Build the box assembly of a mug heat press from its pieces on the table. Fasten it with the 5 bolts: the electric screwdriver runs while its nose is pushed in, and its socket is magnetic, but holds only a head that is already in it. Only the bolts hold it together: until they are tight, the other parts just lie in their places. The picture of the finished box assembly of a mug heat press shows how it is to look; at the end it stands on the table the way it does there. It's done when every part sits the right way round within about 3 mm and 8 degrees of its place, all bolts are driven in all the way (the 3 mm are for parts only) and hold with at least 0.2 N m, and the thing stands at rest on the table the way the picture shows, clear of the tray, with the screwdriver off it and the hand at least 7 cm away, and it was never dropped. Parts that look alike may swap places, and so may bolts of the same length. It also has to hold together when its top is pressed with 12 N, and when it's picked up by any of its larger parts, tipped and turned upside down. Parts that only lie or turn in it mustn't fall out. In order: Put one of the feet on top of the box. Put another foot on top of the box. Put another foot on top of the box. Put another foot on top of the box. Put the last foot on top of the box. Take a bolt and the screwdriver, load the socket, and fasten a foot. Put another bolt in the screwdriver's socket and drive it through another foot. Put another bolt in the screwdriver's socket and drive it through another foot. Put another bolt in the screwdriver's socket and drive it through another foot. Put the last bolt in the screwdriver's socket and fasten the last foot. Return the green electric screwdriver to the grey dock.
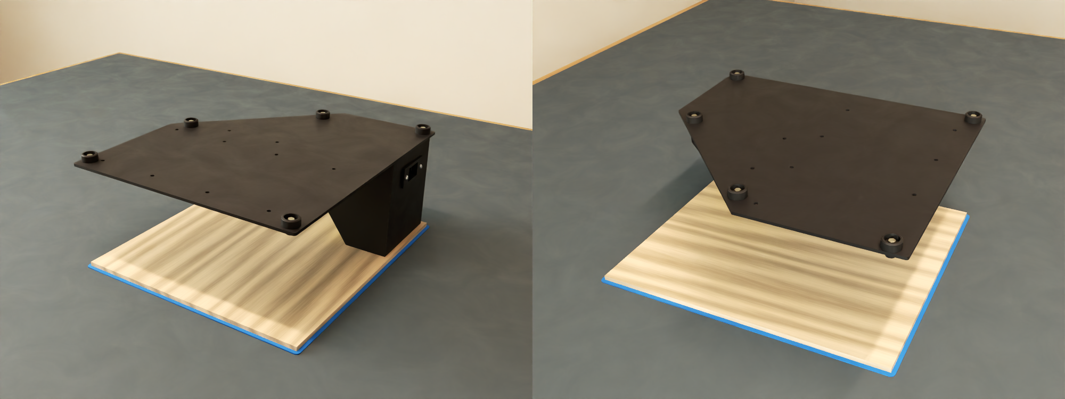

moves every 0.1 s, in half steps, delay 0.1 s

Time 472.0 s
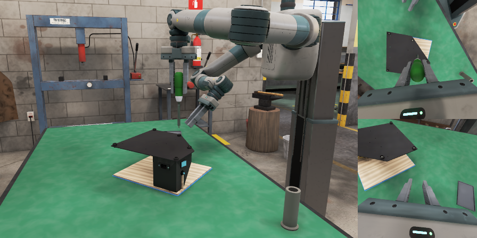C514 R508592586436574481472500596036e532544680 L497543519500600500597500476036e546485452

R508502533512500456500 L497500402
R506506531514500456500 L498506404
R508508531512500456500e481470511 L498510404
R508510531512500454500 L498514404500502500500e548502468
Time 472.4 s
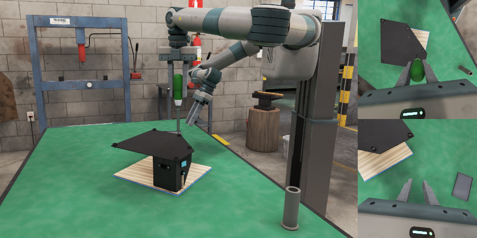C514 R509593591458590488472499596036e528537683 L497544501500600501597500476036e556486443

R509514535512500454500 L498518404
R509516535512500456500 L498520407
R509520535511500460500 L500526419
R508518533510500466500 L500530436
